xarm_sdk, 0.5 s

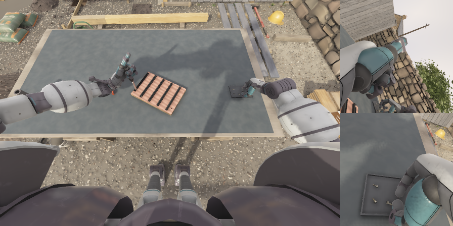R 559 -486 22, -2 19 -98, 94 -34 -8, 0, tips 24 44 133, 27 73 135, 9 55 92. L 558 167 217, -36 -88 31, -93 35 -8, 0, tips 86 -117 98, 31 -47 84, 7 -42 72. Base. Head 0 68. Camera 129 0 725, 38 0 -93, 0 -100 0
right.set_servo_cartesian([559.3, -486.0, 22.4, -175.2, -9.9, 69.2])
right.set_gripper_position(0)
right.move_thumb(24.5, 44.2, 133.2)
right.move_index(27.0, 72.8, 135.1)
right.move_middle(8.8, 54.7, 92.3)
left.set_servo_cartesian([557.7, 166.9, 217.1, -14.9, -71.3, 83.6])
left.set_gripper_position(0)
left.move_thumb(85.5, -117.1, 97.8)
left.move_index(31.2, -47.1, 84.1)
left.move_middle(6.8, -42.3, 71.9)
base.move(0.0, 0.0, 0.0)
head.move(0.1, 67.9)

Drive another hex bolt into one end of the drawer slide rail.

right.set_servo_cartesian([559.2, -486.0, 22.5, -175.2, -10.0, 69.2])
right.move_thumb(24.6, 44.3, 133.3)
right.move_index(27.0, 72.8, 135.0)
right.move_middle(8.8, 54.8, 92.5)
left.set_servo_cartesian([558.6, 168.7, 218.9, -15.4, -71.7, 84.1])
left.move_thumb(83.4, -118.1, 98.2)
left.move_index(31.8, -48.8, 80.2)
left.move_middle(7.1, -45.7, 69.7)
base.move(0.0, 0.2, 0.0)
